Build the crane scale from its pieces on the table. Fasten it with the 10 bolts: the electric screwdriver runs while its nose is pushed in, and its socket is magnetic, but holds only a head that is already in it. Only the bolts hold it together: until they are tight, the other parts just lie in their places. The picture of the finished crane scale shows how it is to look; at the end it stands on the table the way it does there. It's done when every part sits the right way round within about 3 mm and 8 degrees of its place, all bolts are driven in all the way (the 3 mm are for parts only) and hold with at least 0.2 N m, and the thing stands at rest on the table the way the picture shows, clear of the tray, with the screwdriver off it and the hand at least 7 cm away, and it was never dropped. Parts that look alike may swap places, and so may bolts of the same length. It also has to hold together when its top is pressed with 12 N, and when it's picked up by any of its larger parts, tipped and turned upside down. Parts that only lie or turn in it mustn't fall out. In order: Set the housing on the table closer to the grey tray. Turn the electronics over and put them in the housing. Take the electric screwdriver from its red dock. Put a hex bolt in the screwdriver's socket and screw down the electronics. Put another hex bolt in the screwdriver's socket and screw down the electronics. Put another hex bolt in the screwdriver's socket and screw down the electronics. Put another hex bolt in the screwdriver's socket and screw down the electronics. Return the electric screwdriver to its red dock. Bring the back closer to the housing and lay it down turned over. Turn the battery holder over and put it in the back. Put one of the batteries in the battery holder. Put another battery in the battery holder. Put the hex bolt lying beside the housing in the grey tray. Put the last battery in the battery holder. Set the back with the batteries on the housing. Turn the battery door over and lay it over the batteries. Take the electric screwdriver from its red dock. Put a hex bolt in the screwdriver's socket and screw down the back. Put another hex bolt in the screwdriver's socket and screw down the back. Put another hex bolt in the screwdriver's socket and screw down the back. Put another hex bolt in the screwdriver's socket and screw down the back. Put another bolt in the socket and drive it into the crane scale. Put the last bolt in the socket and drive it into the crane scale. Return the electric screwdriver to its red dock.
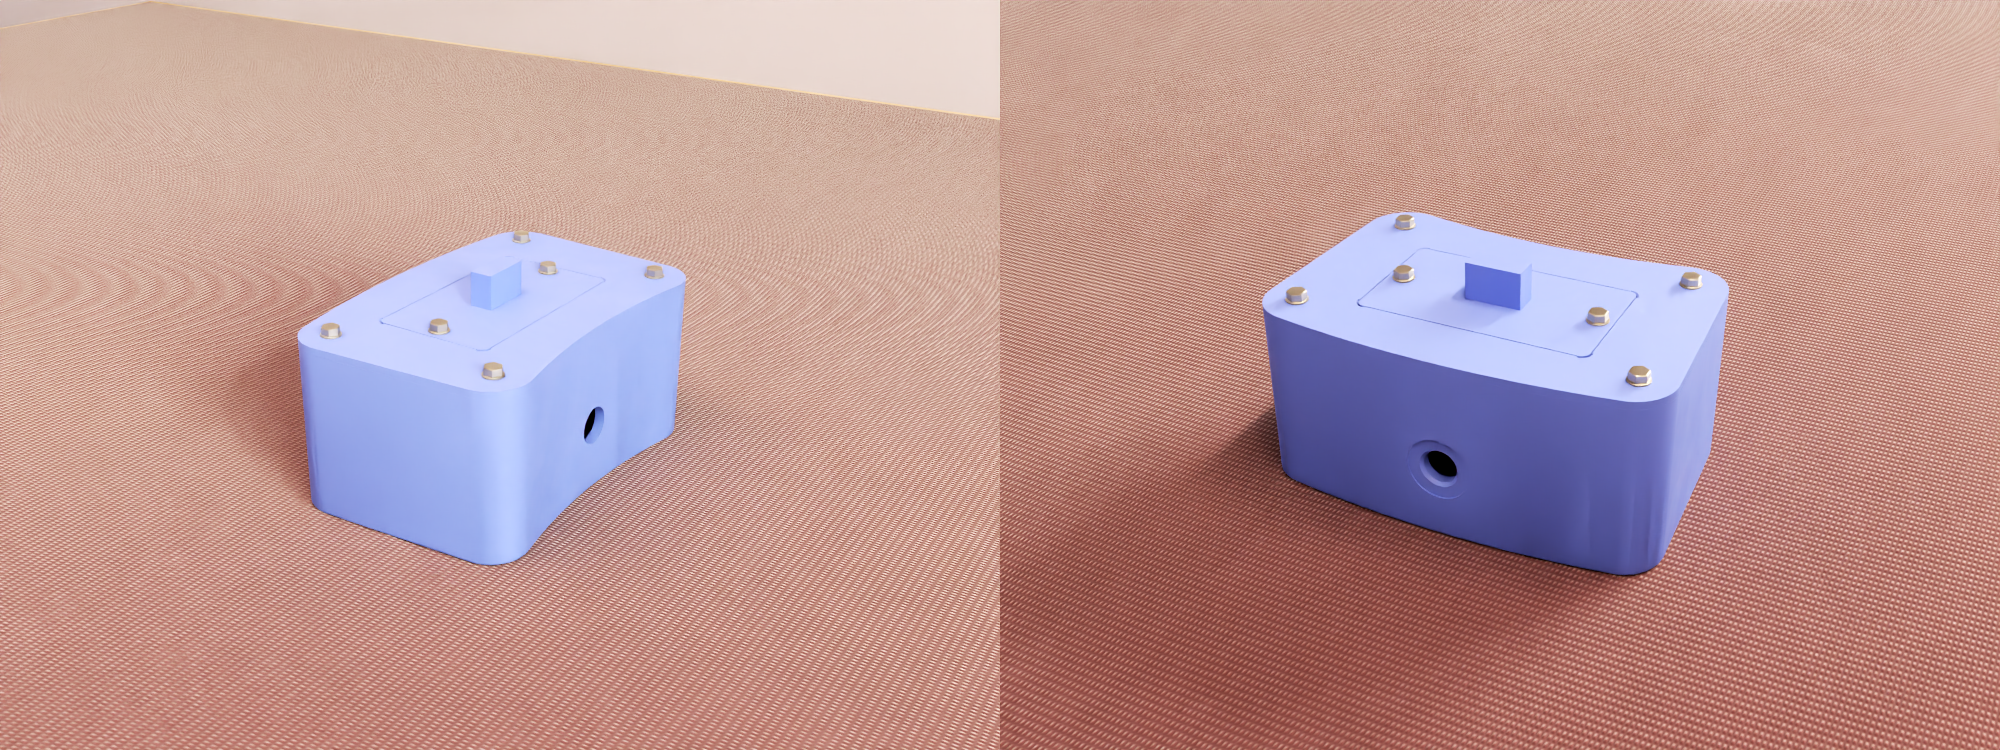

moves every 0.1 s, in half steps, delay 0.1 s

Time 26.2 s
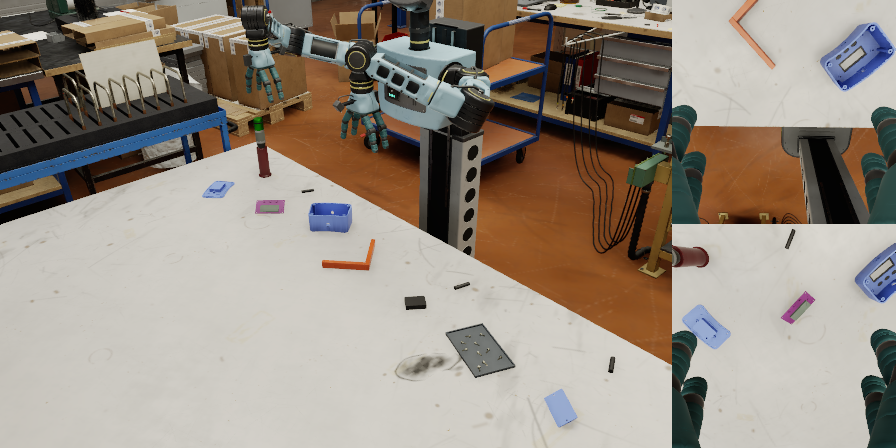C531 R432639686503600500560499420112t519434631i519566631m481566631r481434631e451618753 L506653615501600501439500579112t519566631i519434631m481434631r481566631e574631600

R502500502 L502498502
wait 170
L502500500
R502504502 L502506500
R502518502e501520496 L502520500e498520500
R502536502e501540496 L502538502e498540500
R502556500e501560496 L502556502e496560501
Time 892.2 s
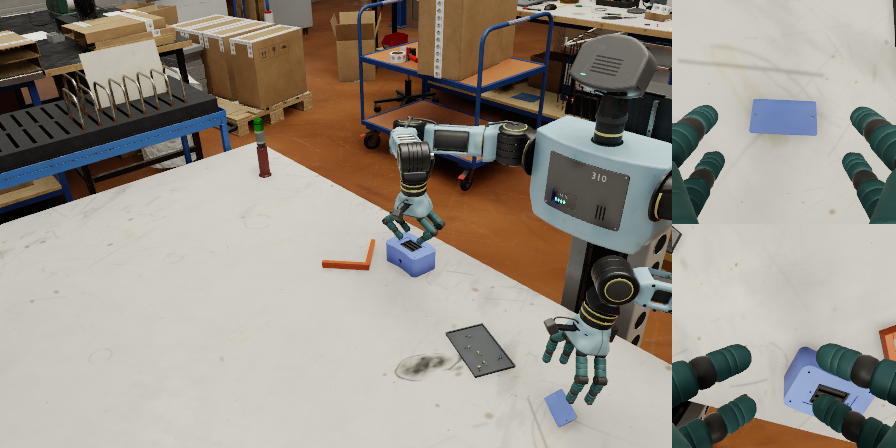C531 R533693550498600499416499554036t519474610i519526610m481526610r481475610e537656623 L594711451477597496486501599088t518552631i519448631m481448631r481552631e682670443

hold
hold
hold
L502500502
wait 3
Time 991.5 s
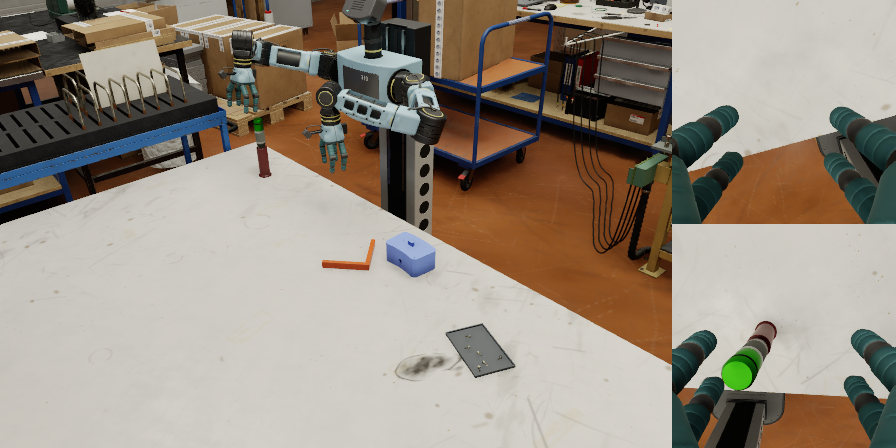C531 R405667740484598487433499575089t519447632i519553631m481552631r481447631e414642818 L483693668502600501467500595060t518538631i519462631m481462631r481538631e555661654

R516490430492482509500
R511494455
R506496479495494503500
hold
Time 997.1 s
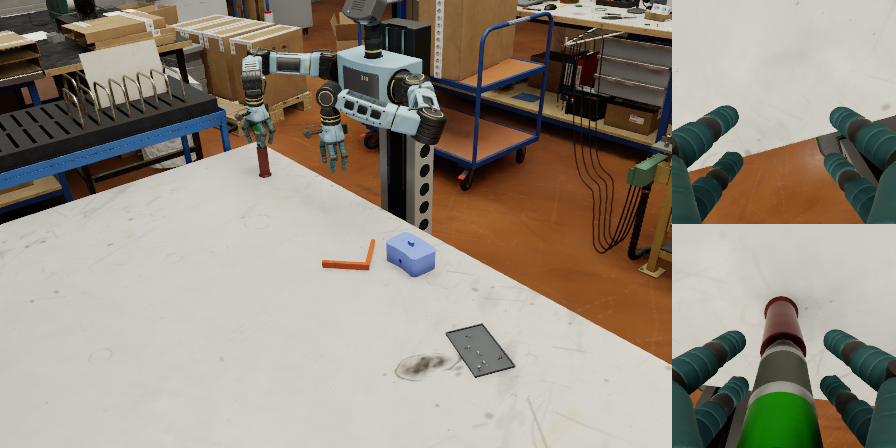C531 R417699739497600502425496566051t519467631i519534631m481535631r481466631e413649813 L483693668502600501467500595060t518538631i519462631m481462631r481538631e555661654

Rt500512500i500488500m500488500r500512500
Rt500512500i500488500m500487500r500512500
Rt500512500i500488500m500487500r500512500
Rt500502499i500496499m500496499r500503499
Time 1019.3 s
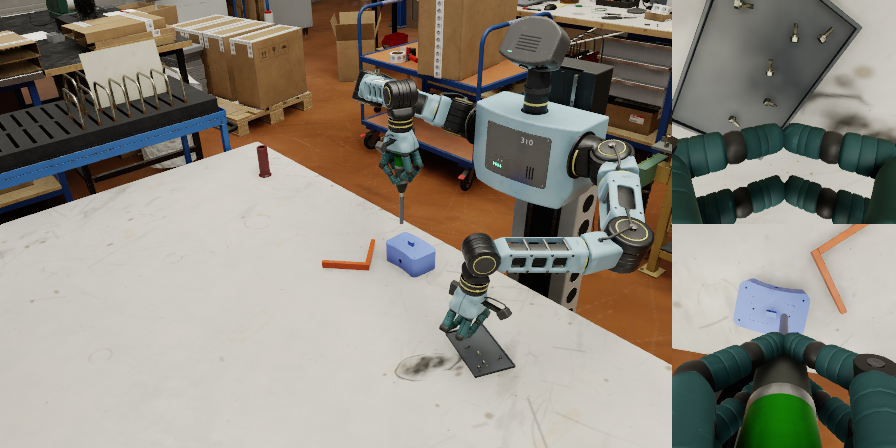C531 R529669587497600497425500566000t519494626i519506627m481513630r481484630e514633660 L553723496489599507439499420000t519506606i519493605m481494605r481507605e635672502

L492508500498382487500
L494510499498392487500i500498502m500498502
L496520499498418491500r500501501
L498530498499448494500
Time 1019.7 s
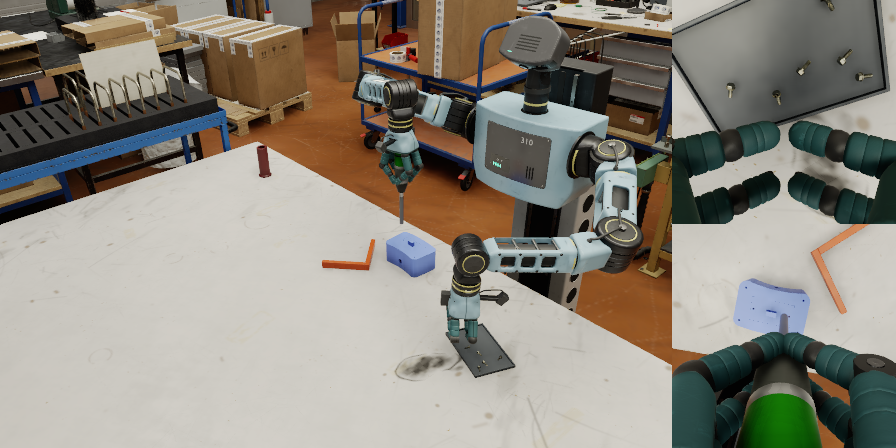C531 R529669587497600497425500566000t519494626i519506627m481513630r481484630e514633660 L552724495493600501492501400004t519510609i519490608m481490609r481510608e630673504

L500540500
L500542500
L502530502
hold
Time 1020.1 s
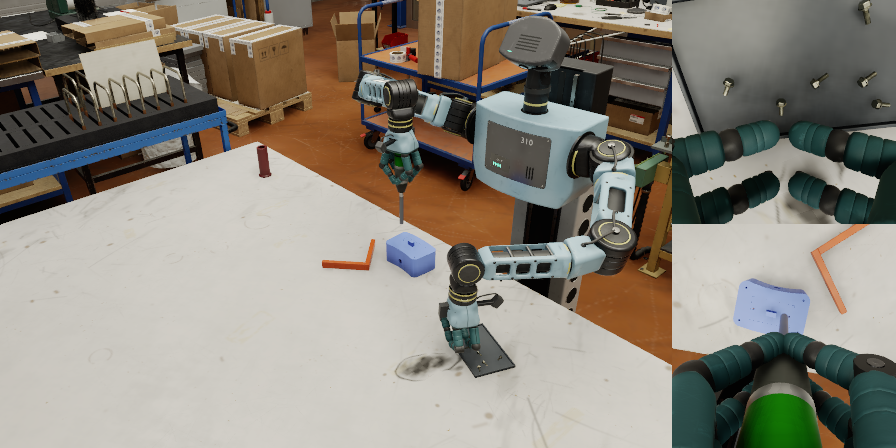C531 R529669587497600497425500566000t519494626i519506627m481513630r481484630e514633660 L551731495496600500515500401004t519510609i519490609m481490609r481511609e628675505

L502504502
hold
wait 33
L504500501500498500500
L504504503
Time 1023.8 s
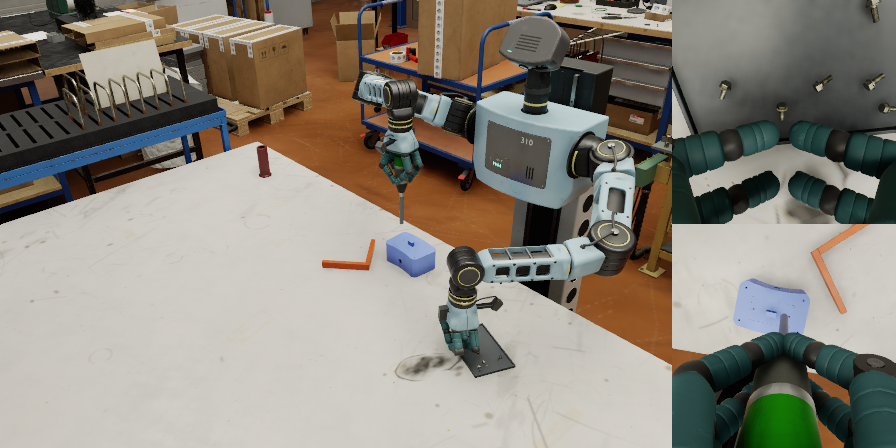C531 R529669587497600497425500566000t519494626i519506627m481513630r481484630e514633660 L551732495496600500515500401004t519510609i519490609m481490609r481511609e628676506

L506508503498496502500
L506510503498496502500
L506510501
L504512501500498500500
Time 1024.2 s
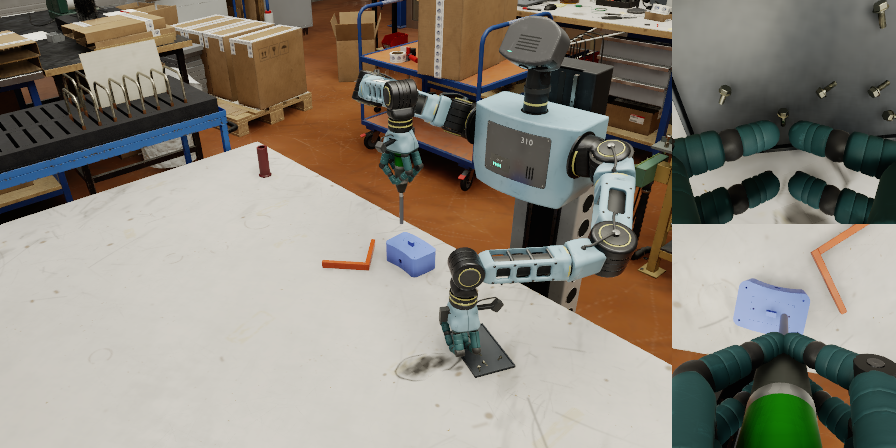C531 R529669587497600497425500566000t519494626i519506627m481513630r481484630e514633660 L552733495496600499517499401004t519510609i519490609m481490609r481511609e629677505

L504512501
L504510503
L504506503
hold
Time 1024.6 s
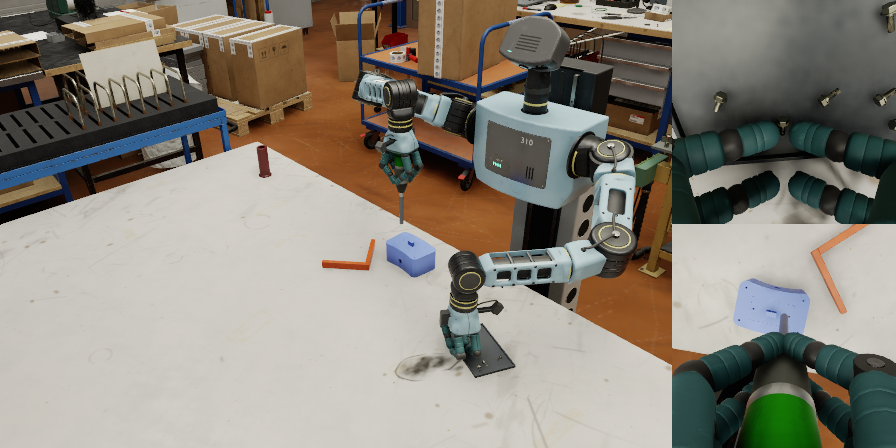C531 R529669587497600497425500566000t519494626i519506627m481513630r481484630e514633660 L552735495496600499517499402004t519510609i519490609m481490609r481511609e629677506

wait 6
L502502500
Lt500501500
hold
Li500499501
L502502500t500501501
hold
hold
hold
hold
Li500499502
hold
Lt500500501m500501500r500499500
Lt500496501i500504501m500505500r500495500
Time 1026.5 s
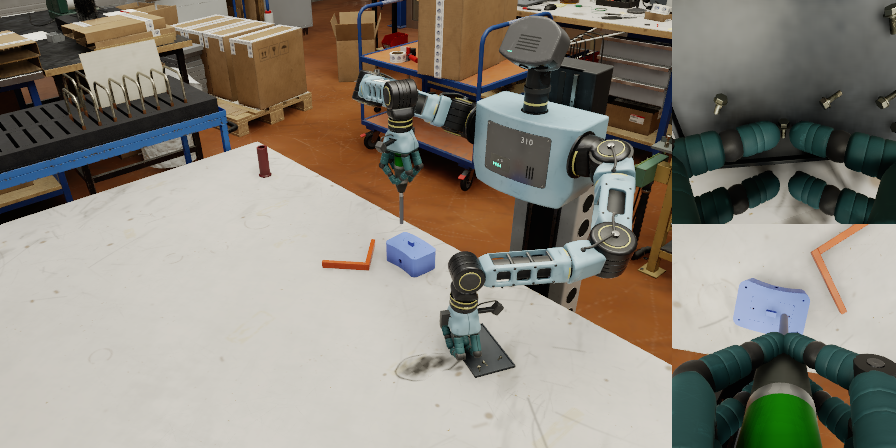C531 R529669587497600497425500566000t519494626i519506627m481513630r481484630e514633660 L552736495496600499518499402004t518511609i519490609m481490609r481511609e629678506

L502504502t500495500
Lt500495500i500505500m500505500r500495500
Lt500499499i500501499m500501499r500499499
Lt500499499i500502498m500504497r500497497
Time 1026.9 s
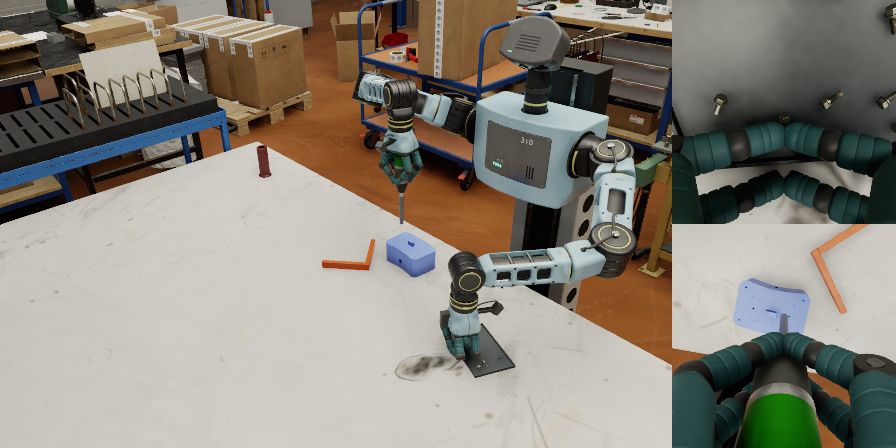C531 R529669587497600497425500566000t519494626i519506627m481513630r481484630e514633660 L552736495496600499518499402000t518505608i519494608m481494610r481507609e629678506

Li500502499
hold
Lm500503498
hold
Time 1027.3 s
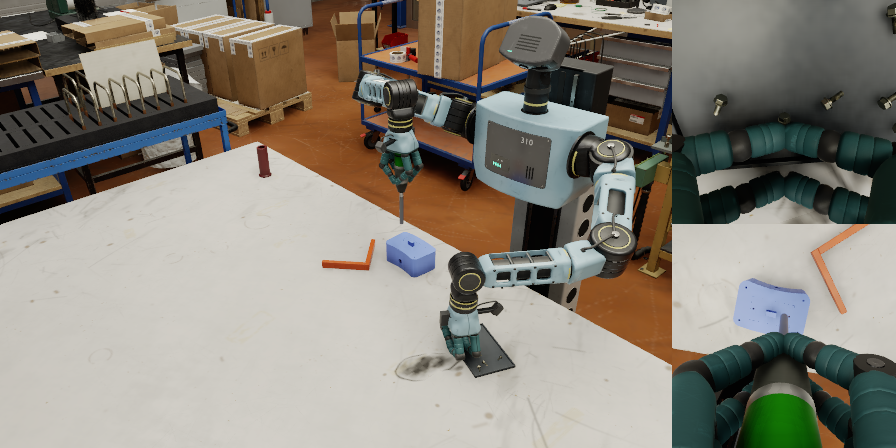C531 R529669587497600497425500566000t519494626i519506627m481513630r481484630e514633660 L552736496496600499518499402000t518505607i519495607m481494609r481507608e629678506

Lt500499500m500504498r500496498
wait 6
Li500502499
hold
hold
L502494500
L502482500
L502470500m500504497
L502464502t500498499i500503499r500495497
L504470503i500503498m500505496
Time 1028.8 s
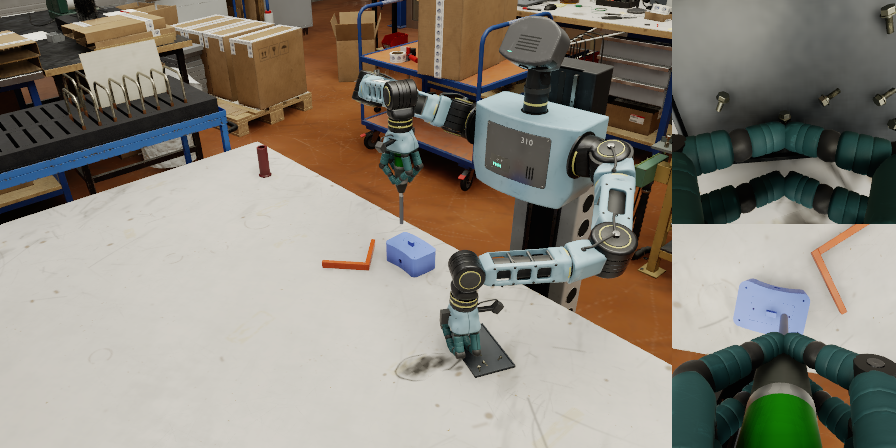C531 R528669586497600497425500566000t519494626i519506627m481513630r481484630e514633660 L552734495496600499517499402000t518505608i519495608m481494609r481506609e629677505

Lt500497498i500504497m500506496r500494496
Li500505497r500493496
L502496500t500496498i500505496m500507495r500493495
Lt500496497i500506495m500508494r500492494
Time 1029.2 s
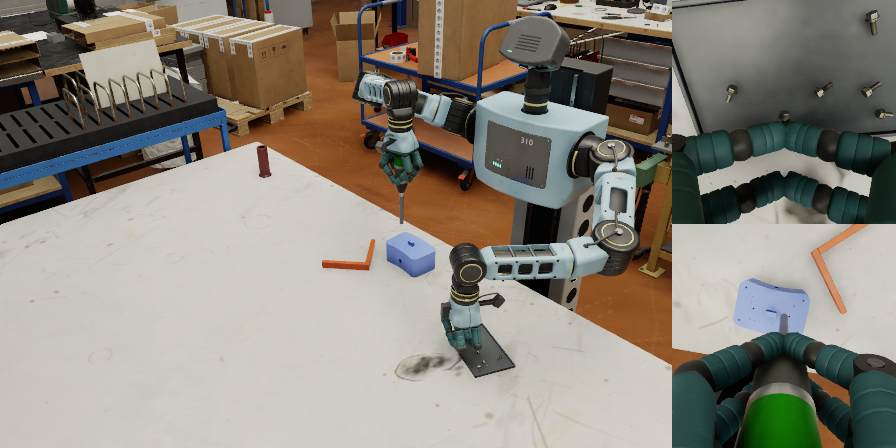C531 R529669587497600497425500566000t519494626i519506627m481513630r481484630e514633660 L552731496496600499517499402000t518505608i519495608m481495609r481506609e630676505

Li500507495
Lt500495496m500509493r500491493
Li500508494
hold
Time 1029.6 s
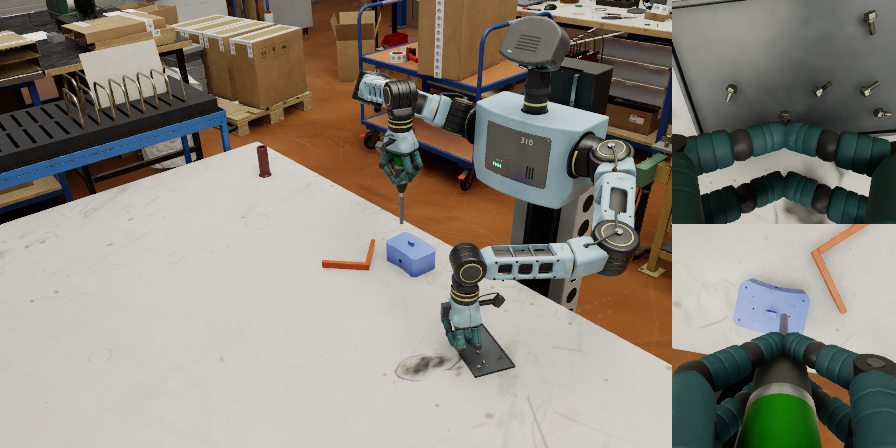C531 R529669587497600497425500566000t519494626i519506627m481513630r481484630e514633660 L552730496496600499517500402000t519505608i519495608m481495609r481506608e630676505

hold
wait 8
L502496502500506500500
L499490504500518502500
L498486508498540502500
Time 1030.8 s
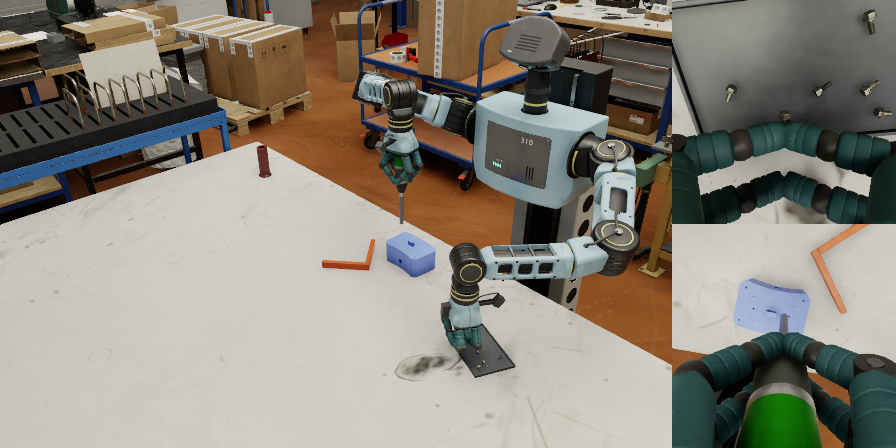C531 R529669587497600497425500566000t519494626i519506627m481513630r481484630e514633660 L552730496496600499516500401000t519505608i519495608m481495609r481505608e630676505

L500486512497564504500
L501488515495584503500
L501490516495596505500
L501492516495600505500
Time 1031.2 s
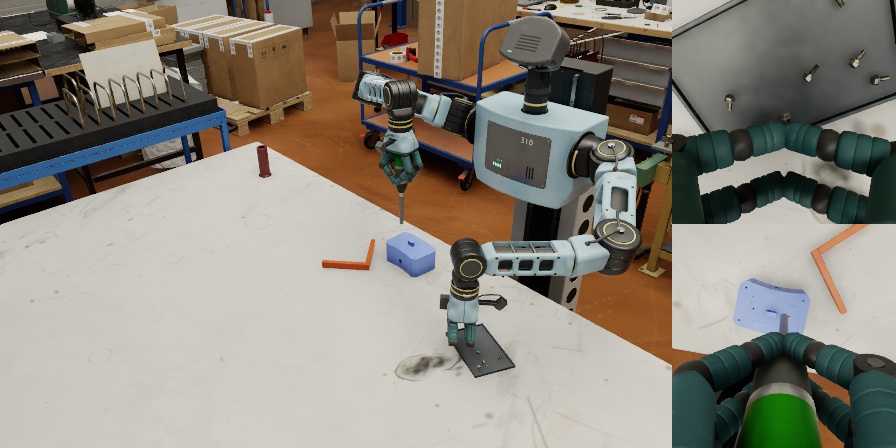C531 R529669587497600497425500566000t519494626i519506627m481513630r481484630e514633660 L552728497494600499481498402000t519505608i519495608m481495609r481505608e630675504

L502494519495602505500
L502494519493602505500
L502494519491602504500
L503494517491602504500
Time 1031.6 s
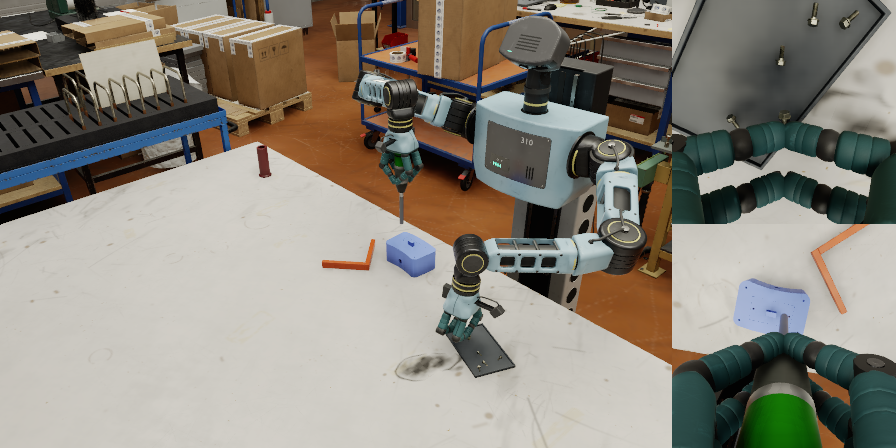C531 R529669587497600497425500566000t519494626i519506627m481513630r481484630e514633660 L552727500491600500431494428000t519505608i519495608m481495609r481505608e632674504

L503494517491602504500
L503492517491602504500
L503492517489602504500
L503490517487602506500
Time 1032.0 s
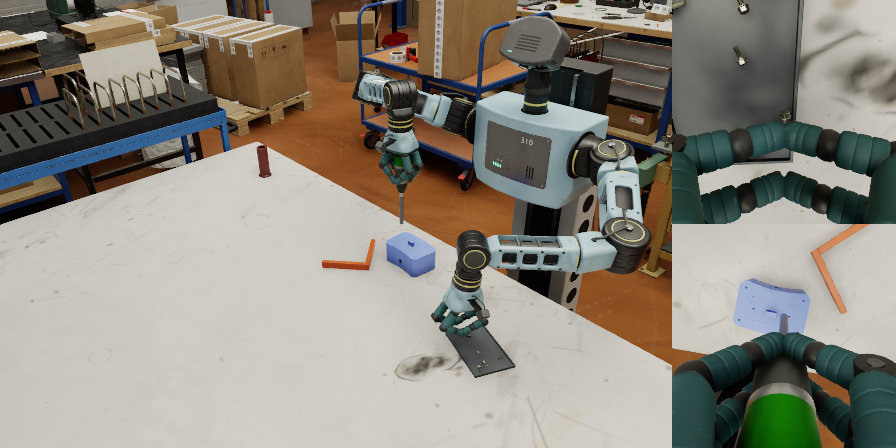C531 R529669587497600497425500566000t519494626i519506627m481513630r481484630e514633660 L552727502489599500403489477000t519505608i519495608m481495609r481505608e634673503

L503492517487602506500
L502492519487602506500
L502494519487602504500
L503494517485600503500
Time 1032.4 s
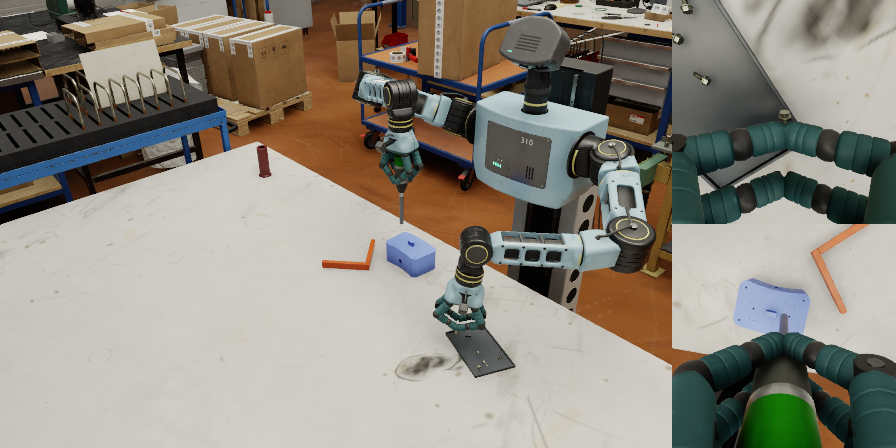C531 R529669587497600497425500566000t519494626i519506627m481513630r481484630e514633660 L552725505486599500407487533000t519505608i519495608m481495609r481505608e636672502

L503494517483600505500
L502494519483600505500
L502492519483602505500
L502492519483600505500e507488497
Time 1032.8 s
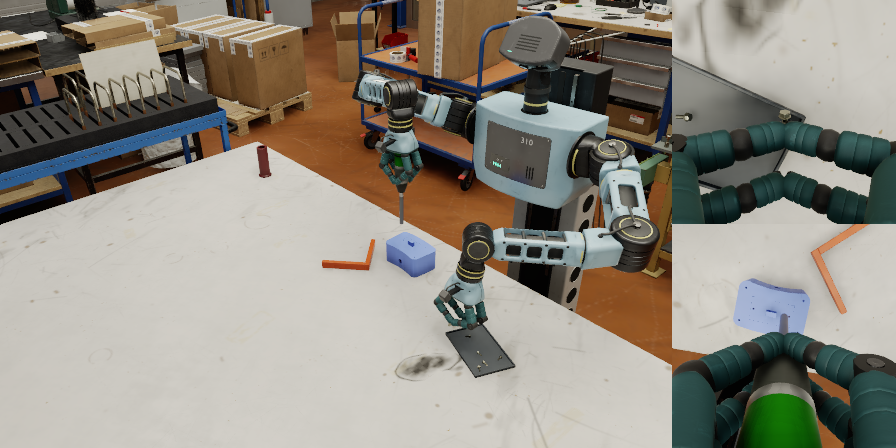C531 R529669587497600497425500566000t519494626i519506627m481513630r481484630e514633660 L552725508484599499439491579000t519505608i519495608m481495609r481505608e638671502

L503494517483594505500
L504494519484582507500
L505492525493562515500
L504488533500544520500
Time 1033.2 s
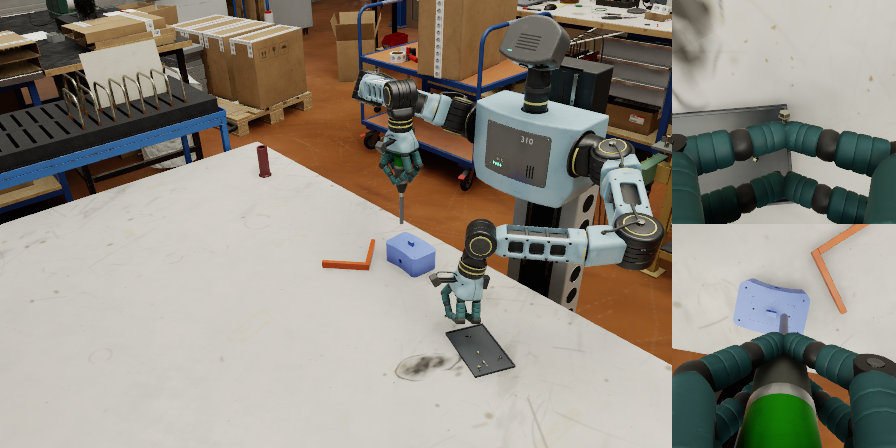C531 R529669587497600497425500566000t519494626i519506627m481513630r481484630e514633660 L552724511481598499486498599000t519505608i519495608m481495609r481505608e639670501

L505486540505532525500
L504484542509528528500
L504484542511526529500
L504484542511526529500
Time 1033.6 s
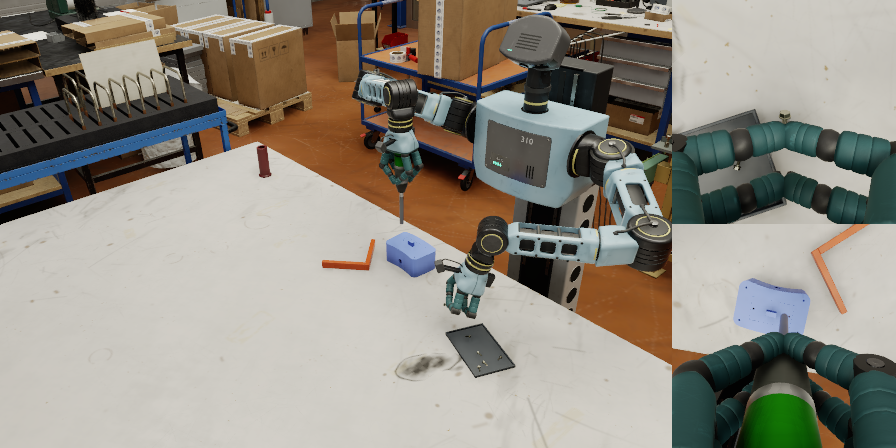C531 R529669587497600497425500566000t519494626i519506627m481513630r481484630e514633660 L552722517468595506506495600000t519505608i519495608m481495609r481505608e645670500

L506484542511526529500
L508486544509526528500
L505484546511526529500
L504484544509528528500
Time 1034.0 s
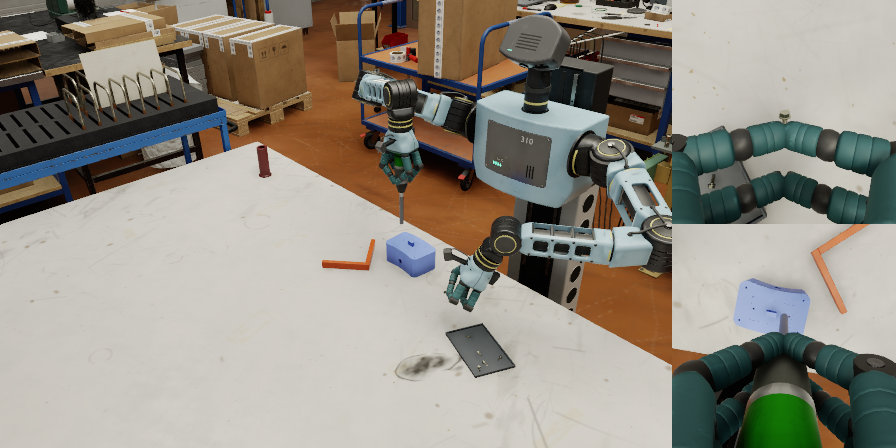C531 R529669587497600497425500566000t519494626i519506627m481513630r481484630e514633660 L553719524455588517521492597000t519505608i519495608m481495609r481505608e653671500

L504484544511528529500
L502484541511528529500
L504486542511526529500
L504486542509526528500
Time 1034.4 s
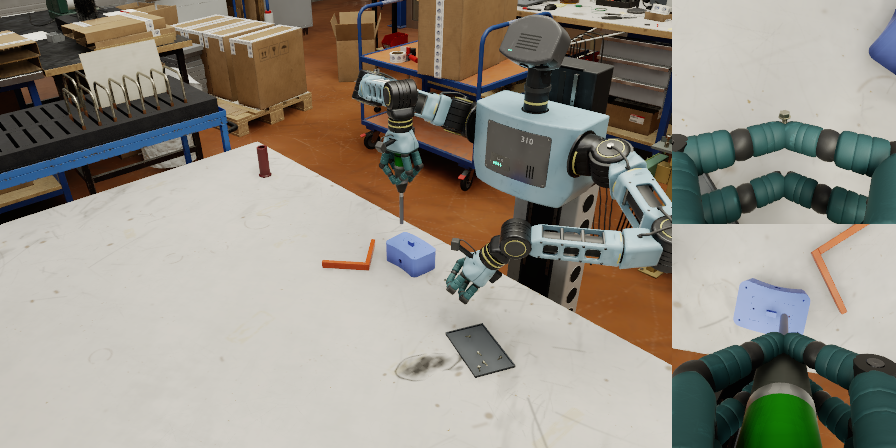C531 R529669587497600497425500566000t519494626i519506627m481513630r481484630e514633660 L553717530447580527535492593000t519505608i519496608m481495609r481505608e658672501

L506486544509526528500
R503496494498500500500 L504484544511526529500
R508496481494500497500 L502484543511526529500
R513496464493500493500 L500486543511528529500
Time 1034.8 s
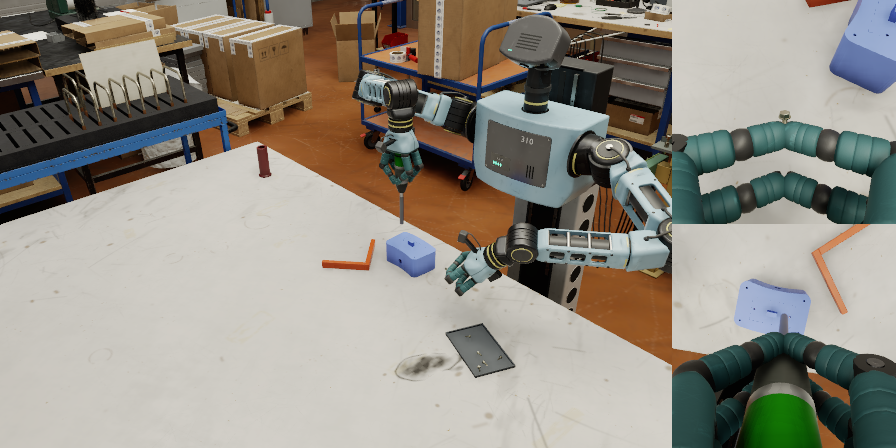C531 R529669586498600497425500566000t519494626i519506627m481513630r481484630e514633660 L553714538439568541551494586000t519505608i519496608m481495609r481505608e662674501

R518494450490500490500 L496490542510528531500
R520494441488500488500 L488492542512524531500
R522492439488500488500 L475494546517514530500
R524492437488500488500 L464496548519506526500
